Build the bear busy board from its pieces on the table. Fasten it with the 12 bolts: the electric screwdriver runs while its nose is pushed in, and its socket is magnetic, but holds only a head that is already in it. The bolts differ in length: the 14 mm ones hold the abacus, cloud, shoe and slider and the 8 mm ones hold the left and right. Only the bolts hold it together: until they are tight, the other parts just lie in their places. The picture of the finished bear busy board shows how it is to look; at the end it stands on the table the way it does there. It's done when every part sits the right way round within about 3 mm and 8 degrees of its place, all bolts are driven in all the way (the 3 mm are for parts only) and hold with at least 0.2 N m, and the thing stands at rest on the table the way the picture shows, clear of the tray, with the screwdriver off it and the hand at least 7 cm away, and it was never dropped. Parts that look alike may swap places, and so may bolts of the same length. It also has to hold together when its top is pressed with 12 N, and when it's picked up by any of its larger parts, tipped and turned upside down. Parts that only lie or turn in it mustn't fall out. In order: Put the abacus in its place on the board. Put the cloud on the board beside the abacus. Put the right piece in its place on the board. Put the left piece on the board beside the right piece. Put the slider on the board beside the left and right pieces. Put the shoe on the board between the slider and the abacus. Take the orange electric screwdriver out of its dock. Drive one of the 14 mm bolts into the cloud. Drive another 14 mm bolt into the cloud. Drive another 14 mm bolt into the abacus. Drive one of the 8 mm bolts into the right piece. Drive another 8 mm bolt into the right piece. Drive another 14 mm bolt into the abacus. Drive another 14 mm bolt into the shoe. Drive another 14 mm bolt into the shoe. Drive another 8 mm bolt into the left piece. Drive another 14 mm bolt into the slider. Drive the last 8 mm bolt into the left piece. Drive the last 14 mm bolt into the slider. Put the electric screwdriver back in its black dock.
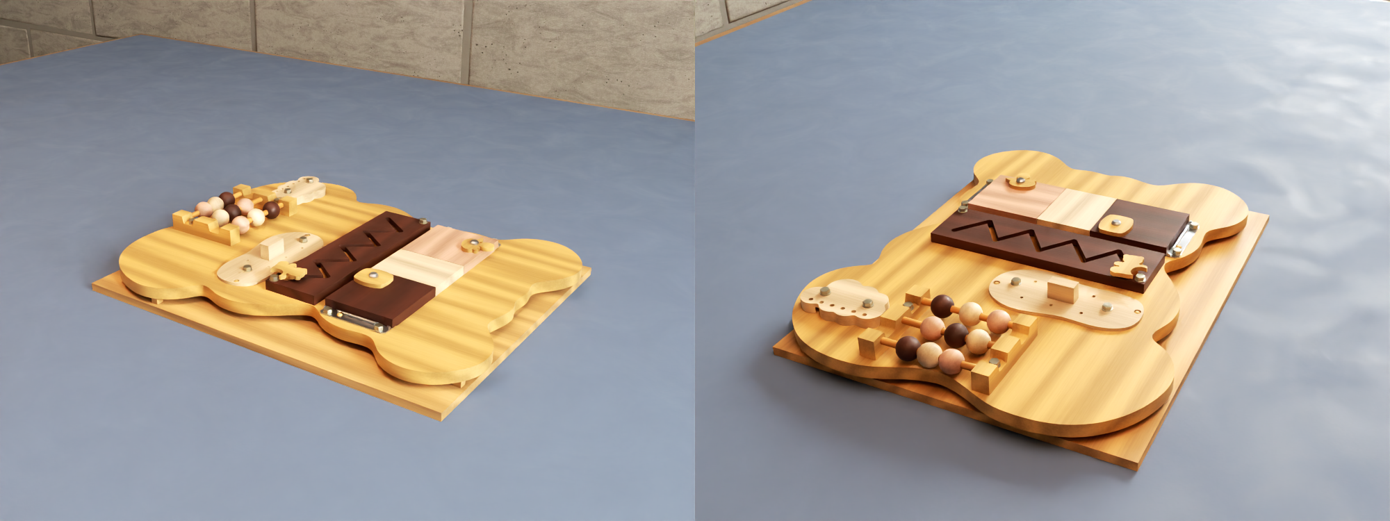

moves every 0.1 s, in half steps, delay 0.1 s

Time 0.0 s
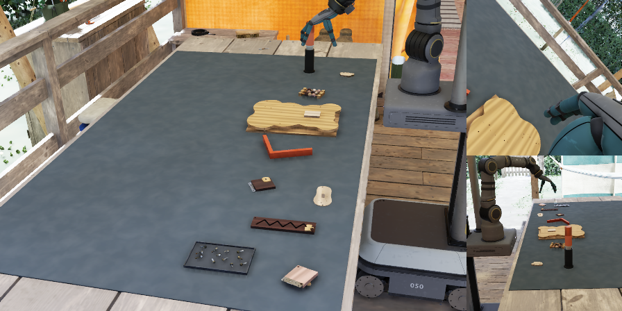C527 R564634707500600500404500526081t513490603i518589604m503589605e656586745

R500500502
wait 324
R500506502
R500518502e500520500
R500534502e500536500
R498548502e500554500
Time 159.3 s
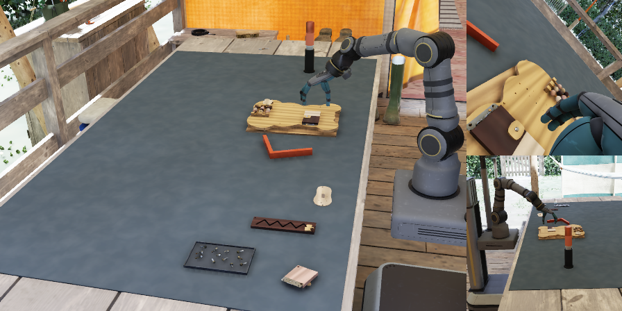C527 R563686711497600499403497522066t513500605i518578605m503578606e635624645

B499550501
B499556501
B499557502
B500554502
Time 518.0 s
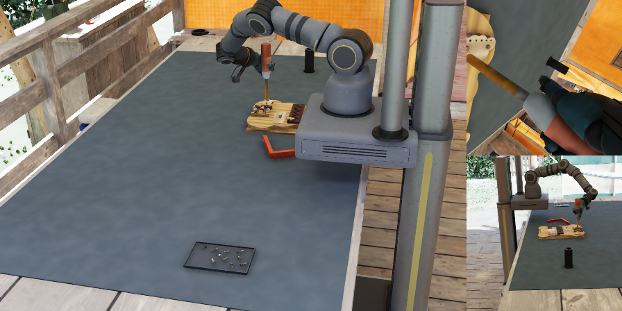C527 R533665736591539484513510599000t557579566i517527570m504520558e519599661

R492478386501532504500
R491480381499534504500
R490484377499534504500
R490488375499536504500
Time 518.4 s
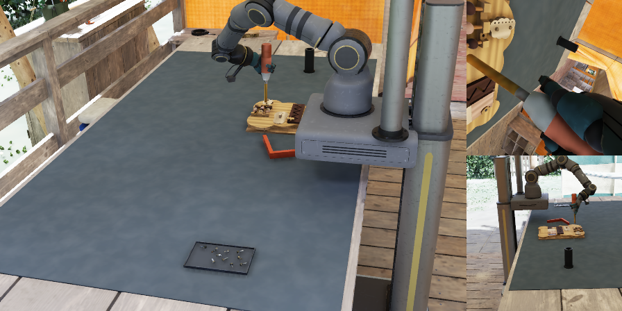C527 R532661717585542469530510595000t557579566i517527569m504520558e519590653

R488492375499536504500
R486496376499536504500
R484498376498536502500
R483498378498538502500
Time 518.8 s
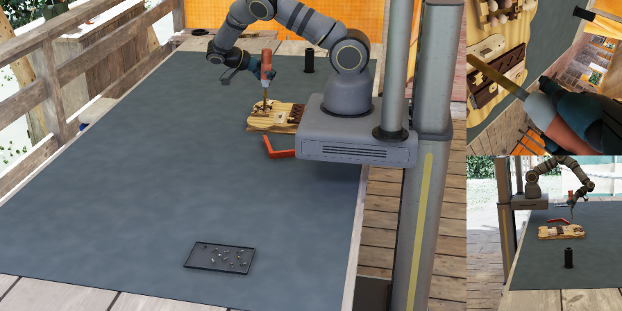C527 R529660693576544452549511587000t557579566i517527569m504520558e519585645

R481498377498538502500
R481500377498538502500
R479500377498538502500
R479498379498538502500
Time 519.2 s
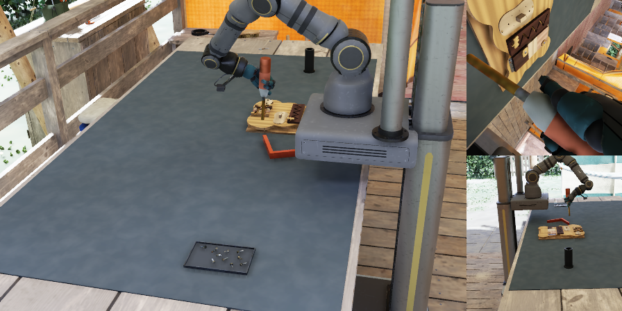C527 R526660671563544436567512573000t557579566i517527569m504520558e520581640

R477498380496538501500
R475500380496538499500
R473502380496540499500
R473500380498540500500
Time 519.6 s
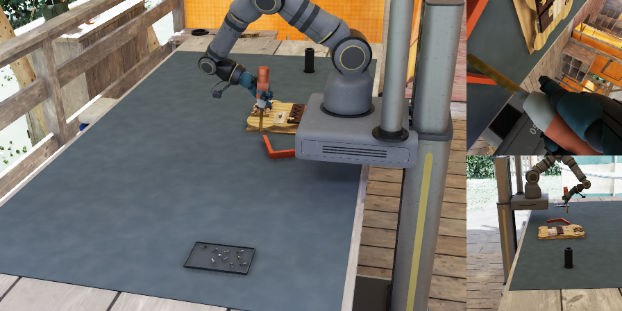C527 R521660648547543422582513556000t557579566i517527569m504520558e522578635

R470500381498540500500
R466500380498540498500
R466500380497540497500
R466500380497540497500
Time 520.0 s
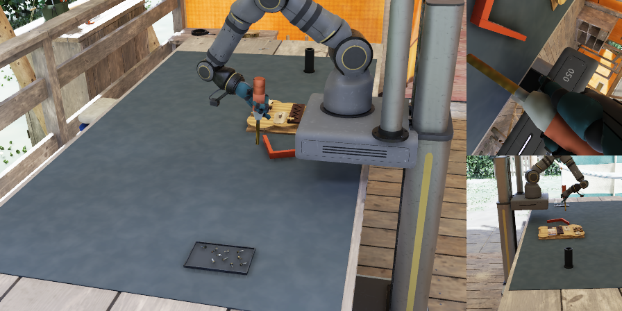C527 R515661626527541413593513535000t557579566i517527569m504520558e523576630

R466502380496540499500
R466504380498540500500
R466502380498540498500
R464500382498538498500
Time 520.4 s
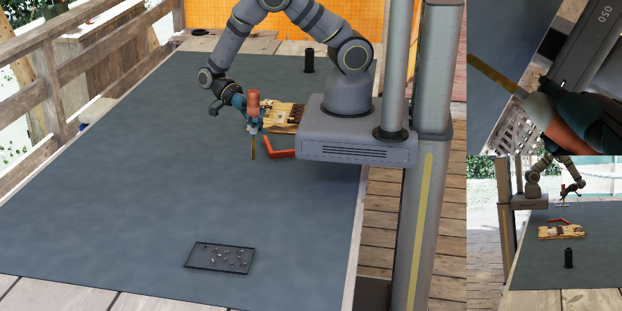C527 R508662604506539408599512512000t557579566i517527569m504520558e524575626

R464500384498538498500
R464500384500538500500
R465502384500538500500
R465502384500538500500
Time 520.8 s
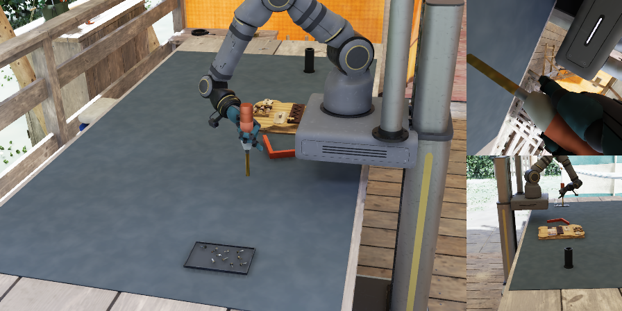C527 R501662582486539409599511489000t557579566i517527569m504520558e525574621

R465504386498538500500
R467508387498536500500
R467512389500536500500
R467516389500536500500
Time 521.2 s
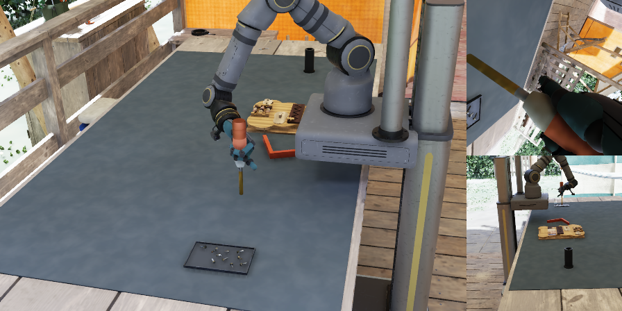C527 R494663561466538414594510467000t557579566i517527569m504520558e526574616

R466518390500534500500
R469520395500532500500
R473522408500530500500e497528458
R479522426500524500500
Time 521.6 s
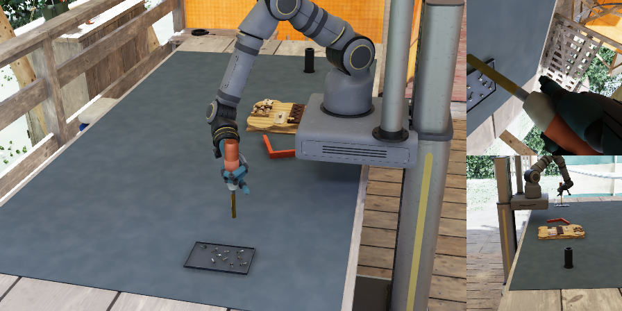C527 R487667541449538423585510449000t557579566i517527569m504520558e525578610

R489514457500516500500
R496506483
hold
hold
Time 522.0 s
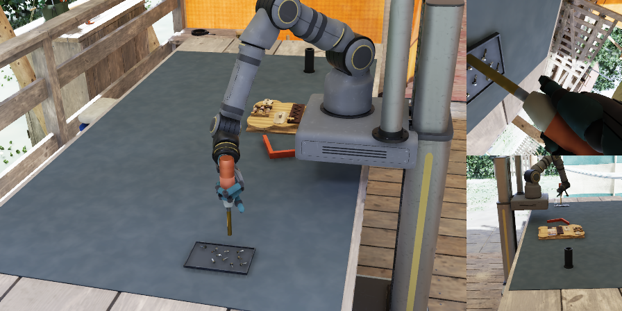C527 R484671532441538429579510440000t557579566i517527569m504520558e525582605

hold
R500498502502500498500
hold
hold
hold
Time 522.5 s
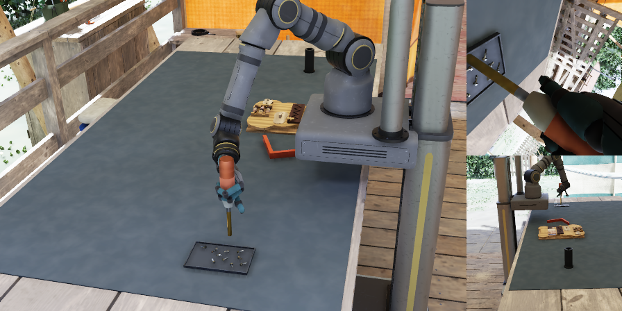C527 R484671532441539429579510440000t557579566i517527569m504520558e525582605

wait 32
R500496500
R486500489500500498500
R469506473498500498500
R458510466
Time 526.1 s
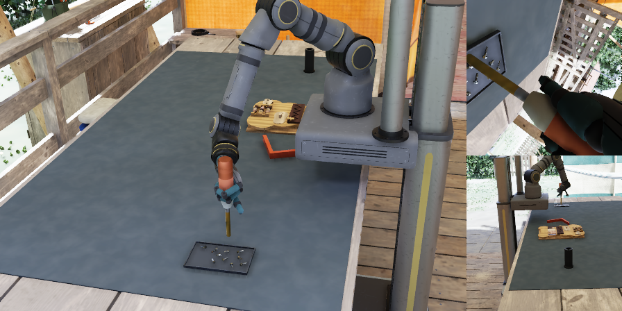C527 R482671530441539429579510440000t557579566i517527569m504520558e524582604

R462512469
R476512480
R490512492
R498508500
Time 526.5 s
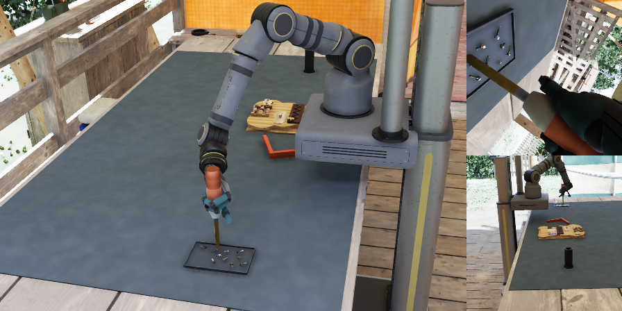C527 R476674525442538429579509440000t557579566i517527569m504520558e522589602

R502506502
R500504502
hold
R498500502
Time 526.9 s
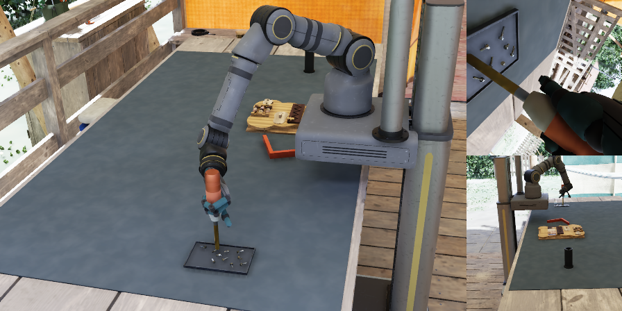C527 R476675525441539429579509440000t557579566i517527569m504520558e521590602

R494500499
R491500494
R486500491
R484500488
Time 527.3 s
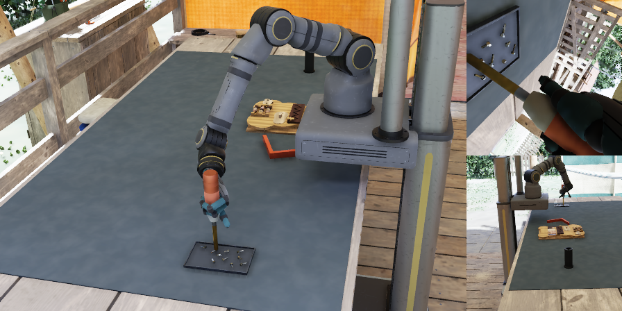C527 R475675524442539429579509440000t557579566i517527569m504520558e521591601

R480500488
R479500485
R479500485
R481500486
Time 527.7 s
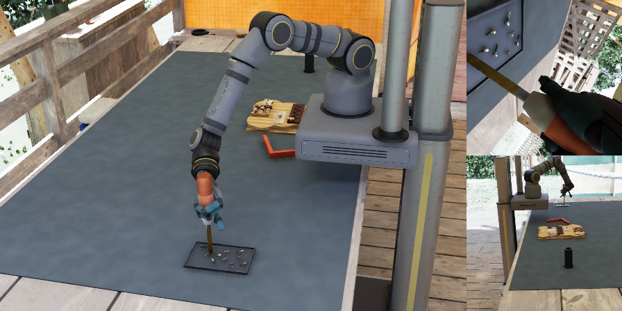C527 R472676521442539429579509440000t557579566i517527569m504520558e520594600

R481500486
R479500485
R479500485
R479500485
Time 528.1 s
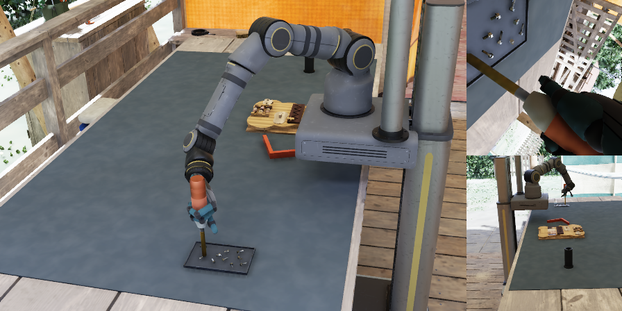C527 R468675518442540429579509440000t557579566i517526569m504520558e520597599

R479500485
R479500485
R481500486
R484500488
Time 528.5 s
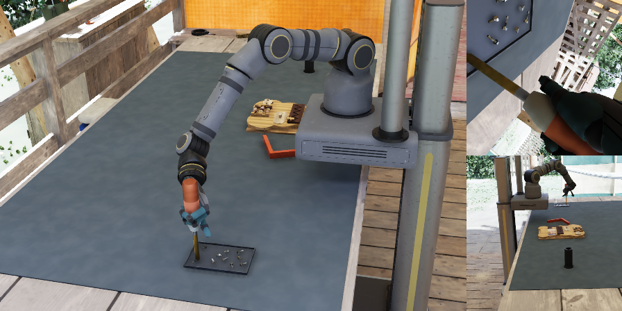C527 R464676515442540429579509440000t557579566i517526569m504520558e519601597

R488500491
R489498494
R491500496
R493500496
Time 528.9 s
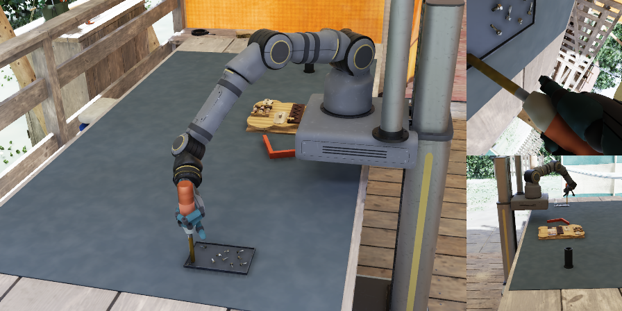C527 R462676513442540429579509440000t557579566i517526569m504520558e519603596

R493498496
hold
R496496501
R498494502
